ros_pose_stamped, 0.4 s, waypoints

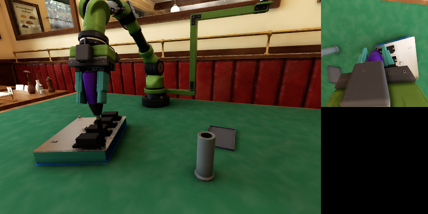R 562 106 189, 36 11 -93, 29 -96 0, 41. Camera 831 410 283, -86 -40 -31, -40 91 -4
pose: {position: {x: 0.5624, y: 0.1062, z: 0.1891}, orientation: {x: -0.971, y: -0.144, z: -0.187, w: 0.028}}
gripper: {position: 0.0408}

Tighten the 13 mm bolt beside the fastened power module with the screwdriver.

pose: {position: {x: 0.5625, y: 0.1063, z: 0.1837}, orientation: {x: -0.972, y: -0.139, z: -0.187, w: 0.028}}
gripper: {position: 0.0012}
